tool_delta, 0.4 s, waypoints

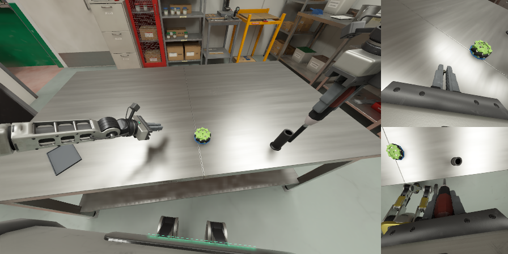R 335 206 240, 0 100 0, 98 0 22, 30. L -148 458 385, 63 58 52, 63 1 -78, 8. Base. Head 5 50. Camera 518, 0 77 64, 100 0 0

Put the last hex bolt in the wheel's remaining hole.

R500500500500500500490 L559641548502545496492 B500500500
